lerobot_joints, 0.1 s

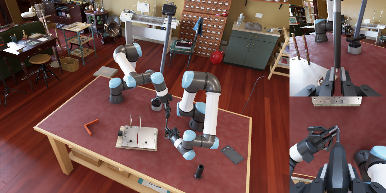R joints 49 18 76 104 73 -60, 344 211 333, -11 32 -94, -94 -34 -1, 32. L joints -16 21 116 55 56 5, 357 231 140, -63 -76 -13, -77 64 0, 9. Camera 1371 488 1252, -72 -33 -61, -42 91 2
{"right_j1.pos": 48.5, "right_j2.pos": 18.1, "right_j3.pos": 75.6, "right_j4.pos": 103.6, "right_j5.pos": 72.8, "right_j6.pos": -59.6, "right_grip.pos": 37, "left_j1.pos": -16.3, "left_j2.pos": 21.1, "left_j3.pos": 116.4, "left_j4.pos": 55.3, "left_j5.pos": 56.4, "left_j6.pos": 4.7, "left_grip.pos": 11}

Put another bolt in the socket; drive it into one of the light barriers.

{"right_j1.pos": 48.5, "right_j2.pos": 18.0, "right_j3.pos": 75.6, "right_j4.pos": 103.6, "right_j5.pos": 72.8, "right_j6.pos": -59.6, "right_grip.pos": 26, "left_j1.pos": -16.3, "left_j2.pos": 21.2, "left_j3.pos": 116.3, "left_j4.pos": 55.2, "left_j5.pos": 56.4, "left_j6.pos": 4.7, "left_grip.pos": 19}
